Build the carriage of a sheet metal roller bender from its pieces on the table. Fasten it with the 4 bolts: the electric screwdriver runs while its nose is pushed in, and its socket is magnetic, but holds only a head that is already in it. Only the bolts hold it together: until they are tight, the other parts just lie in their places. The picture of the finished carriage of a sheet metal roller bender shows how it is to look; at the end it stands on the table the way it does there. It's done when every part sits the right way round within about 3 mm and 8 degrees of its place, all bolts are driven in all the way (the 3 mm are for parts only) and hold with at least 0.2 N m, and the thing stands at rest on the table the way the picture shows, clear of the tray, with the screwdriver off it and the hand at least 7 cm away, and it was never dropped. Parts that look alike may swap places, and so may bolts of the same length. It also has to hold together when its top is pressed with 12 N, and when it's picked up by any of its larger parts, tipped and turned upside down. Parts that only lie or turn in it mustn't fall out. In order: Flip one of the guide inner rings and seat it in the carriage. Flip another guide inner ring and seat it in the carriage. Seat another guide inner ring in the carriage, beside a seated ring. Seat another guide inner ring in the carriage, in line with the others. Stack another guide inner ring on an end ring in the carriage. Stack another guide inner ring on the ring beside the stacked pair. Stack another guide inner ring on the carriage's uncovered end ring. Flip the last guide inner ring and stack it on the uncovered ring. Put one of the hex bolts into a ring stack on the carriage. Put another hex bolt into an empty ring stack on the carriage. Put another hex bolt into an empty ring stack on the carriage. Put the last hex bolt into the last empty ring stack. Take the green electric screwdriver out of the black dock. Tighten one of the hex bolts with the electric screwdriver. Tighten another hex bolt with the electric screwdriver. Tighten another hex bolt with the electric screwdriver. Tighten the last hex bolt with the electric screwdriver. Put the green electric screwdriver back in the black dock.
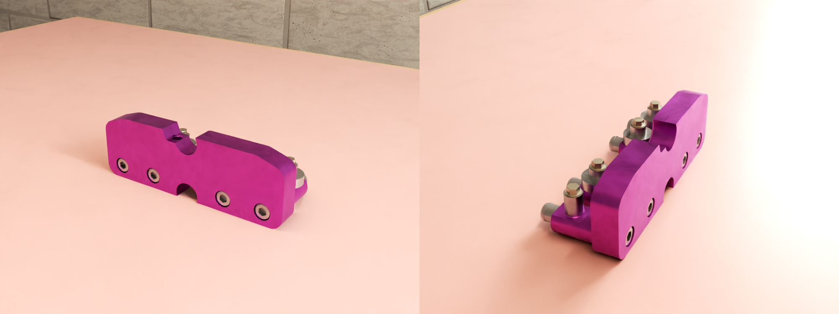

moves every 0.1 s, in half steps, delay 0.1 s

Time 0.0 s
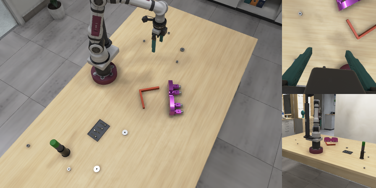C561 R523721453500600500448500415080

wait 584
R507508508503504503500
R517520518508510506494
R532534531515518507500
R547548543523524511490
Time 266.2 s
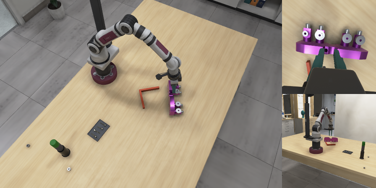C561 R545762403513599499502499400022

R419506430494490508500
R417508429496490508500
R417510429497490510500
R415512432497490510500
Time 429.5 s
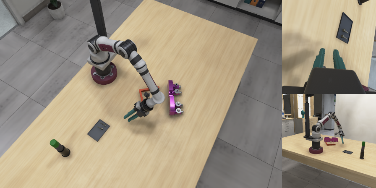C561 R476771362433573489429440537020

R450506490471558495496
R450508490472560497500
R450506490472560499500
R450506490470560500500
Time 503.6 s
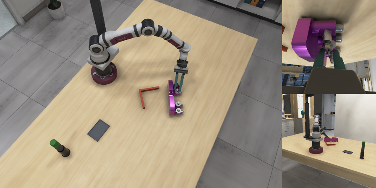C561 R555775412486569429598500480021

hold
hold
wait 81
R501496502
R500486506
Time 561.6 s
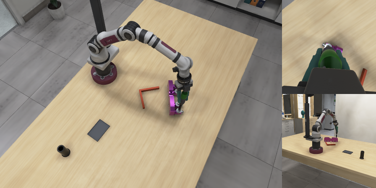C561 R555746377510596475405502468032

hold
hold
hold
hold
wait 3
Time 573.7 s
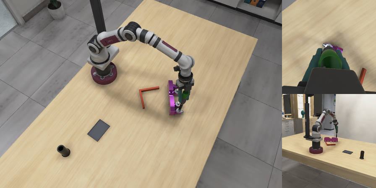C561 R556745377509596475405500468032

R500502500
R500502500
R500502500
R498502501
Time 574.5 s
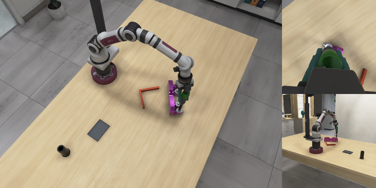C561 R556746378509596475405501468032

R496506499
R494506500
hold
R497502499
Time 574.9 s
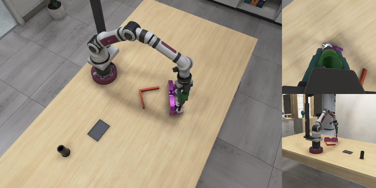C561 R555747377509596475405501469032

hold
R500502500
hold
hold
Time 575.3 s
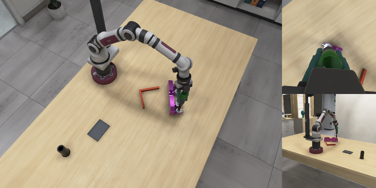C561 R554747377509597475405501469032

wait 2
R500504500
hold
R500506500
hold
R500506500
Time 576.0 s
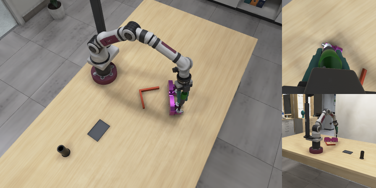C561 R554747377509596475405501468032

hold
R500506500
hold
R498508501
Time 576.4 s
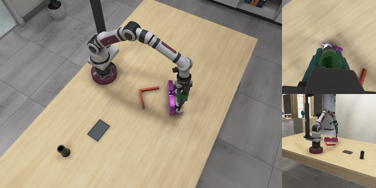C561 R555747378509596475405500468032

hold
R499508498
hold
R500508500
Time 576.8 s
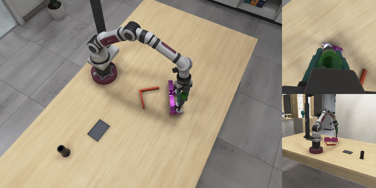C561 R554748377509597475405501468032

R500508500
hold
R500508500
R500508500
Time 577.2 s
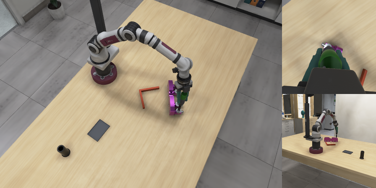C561 R555748377509596475405500468032

R500508500
R500508500
R500508500
R500510500
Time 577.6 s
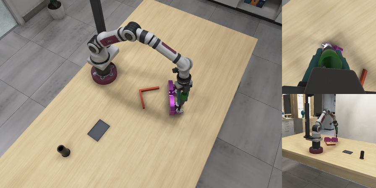C561 R555748378509596475405500468032

hold
hold
hold
R499508498
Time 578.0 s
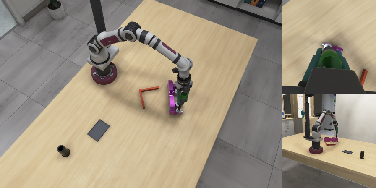C561 R555749378509596475405500468032

hold
R500508500
hold
hold
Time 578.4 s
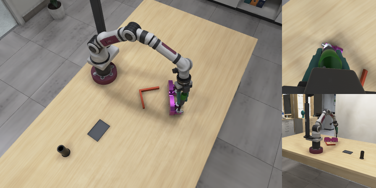C561 R555749378509596475405500468032

hold
hold
hold
hold
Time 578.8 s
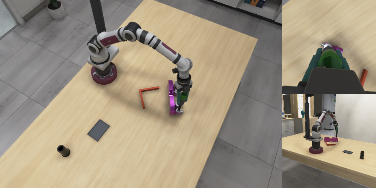C561 R555749378509596475405500468032

hold
hold
hold
hold
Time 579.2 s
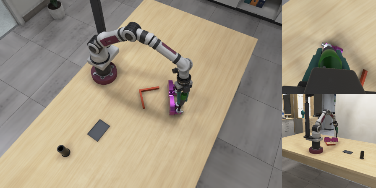C561 R555749378509596475405500467032

hold
hold
hold
hold
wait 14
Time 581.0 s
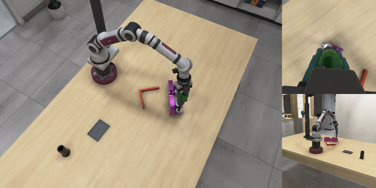C561 R555749378509596475405500468032

hold
hold
hold
hold
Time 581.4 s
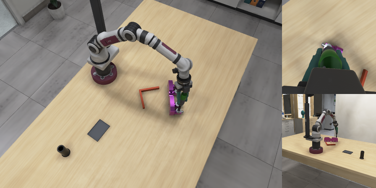C561 R555749378509596475405500468032

hold
hold
hold
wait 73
R500504500
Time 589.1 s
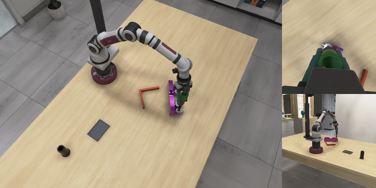C561 R555749378509596475405500468032

R497498499
R497494499
R498492501
R498484501
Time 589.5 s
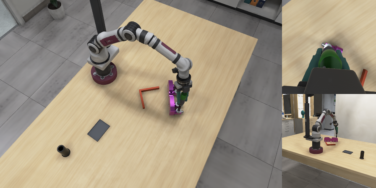C561 R554748377509596475405501468032

R499474504
R501468515
R503468535
R504476547
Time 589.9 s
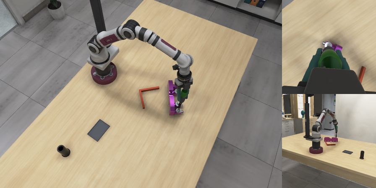C561 R554743380509596475405500469032

R502492542
R503502527
R502502512
hold
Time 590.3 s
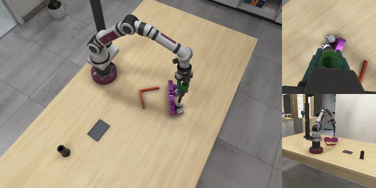C561 R555742388509596475405500468032

hold
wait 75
R501500502
R503504501
R501508504
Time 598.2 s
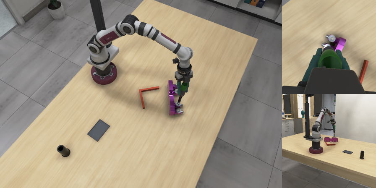C561 R555742388509596475405500468032

R499510504
R499508504
R499506503
R501504502
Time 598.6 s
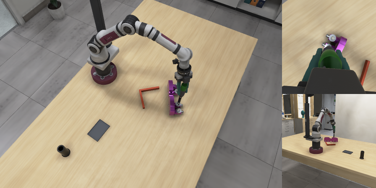C561 R555744388509596475405500469032

R500502500
R500502500
R500504500
hold
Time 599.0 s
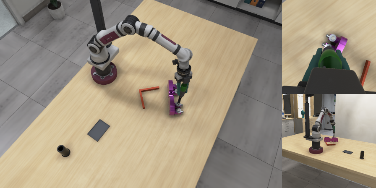C561 R555745388509596475405500468032

R498502501
R498502501
R498504501
hold
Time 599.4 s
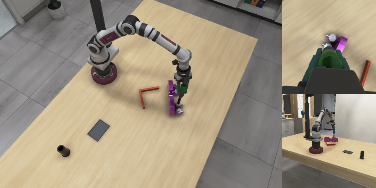C561 R555746389509596475405500469032

R500502500
R500502500
R500502500
R498502501
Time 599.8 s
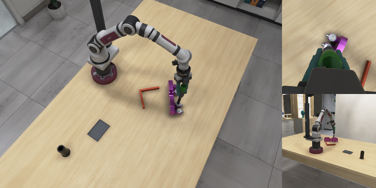C561 R555747389509597475405500468032

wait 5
R500504500
hold
R500504500
hold
R502506499
hold
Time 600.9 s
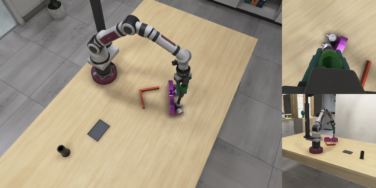C561 R555747389509596475405501468032

R500506500
hold
R499506498
hold
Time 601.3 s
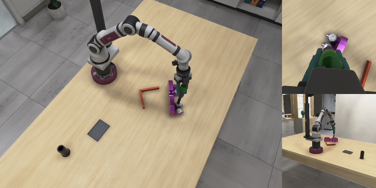C561 R555748389509596475405500468032

R500506500
R500508500
hold
hold
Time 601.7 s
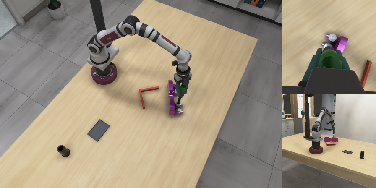C561 R555748389509596475405500468032

R500508500
hold
hold
hold
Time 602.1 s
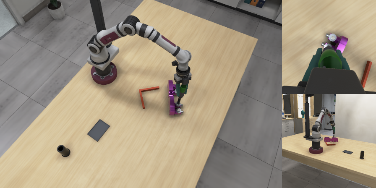C561 R555748389509596475405500468032

R499508498
hold
hold
R500508500
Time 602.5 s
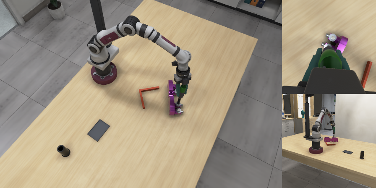C561 R555749389509597475405501468032

hold
R500508500
R500508500
hold
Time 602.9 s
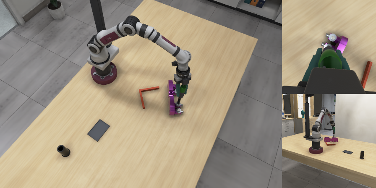C561 R555749389509596475405500468032

hold
hold
hold
hold
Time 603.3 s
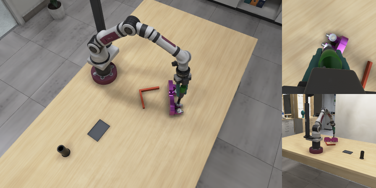C561 R555749389509596475405500468032

hold
hold
hold
hold
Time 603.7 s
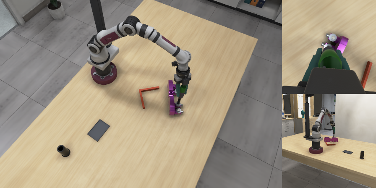C561 R555749389509597475405500467032

hold
hold
hold
hold
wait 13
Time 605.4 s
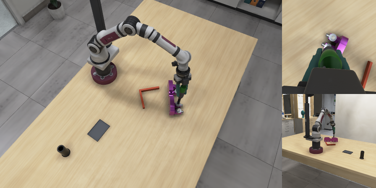C561 R555749389509596475405500468032

hold
hold
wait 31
R500504500
R499498498
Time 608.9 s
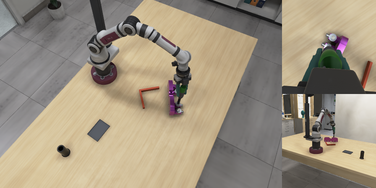C561 R555749389509596475405500468032

R499492498
R499490498
R501484502
R500472506
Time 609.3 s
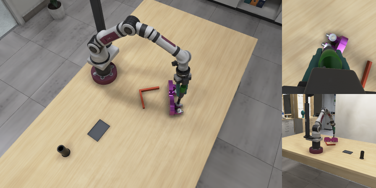C561 R555748389509597476405501468032

R501470521
R504476547
R506482572
R504486581
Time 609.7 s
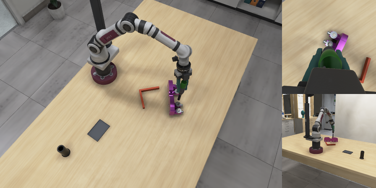C561 R555743394509596475405500468032

R502492573
R502500550
R501506527
R500504513
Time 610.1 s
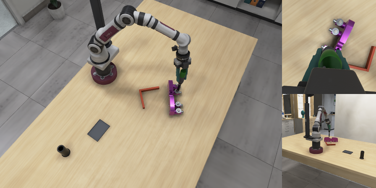C561 R556741409509596475405500469032

hold
hold
hold
hold
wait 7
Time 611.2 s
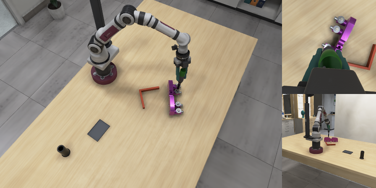C561 R556742410509596475405500468032

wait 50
R500502500
R501506502
R501508502
R501508502
R499506503
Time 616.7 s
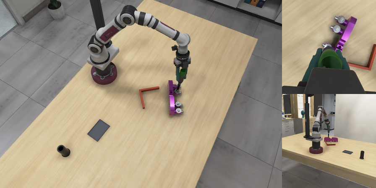C561 R556743410509596475405500469032

R499504503
R501504502
hold
R500502500
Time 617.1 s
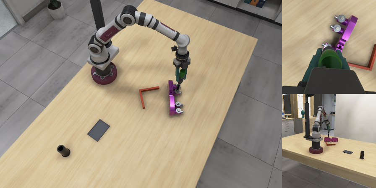C561 R556745411509596475405500468032

R500504500
R500504500
R500502500
R500502500
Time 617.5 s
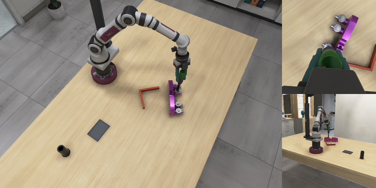C561 R556746411509596475405500468032

R500502500
R498502501
hold
R500502500
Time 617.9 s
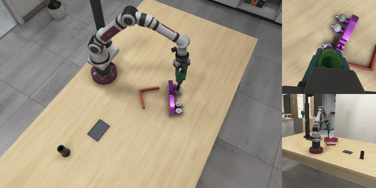C561 R556747411508597475405500469032

hold
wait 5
R500504500
R500506500
hold
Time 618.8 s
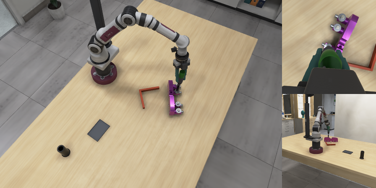C561 R556747411508597475405500469032

hold
R500506500
hold
hold
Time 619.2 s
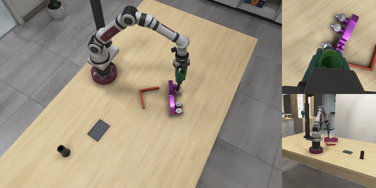C561 R556747411508597475405500469032

R500506500
hold
R500508500
R500508500
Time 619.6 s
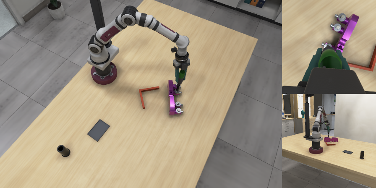C561 R556748411508597475405500469032

R500508500
R500508500
hold
R499508498
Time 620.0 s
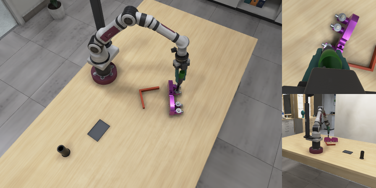C561 R556748411508596475405500468032

hold
R500508500
R500510500
hold
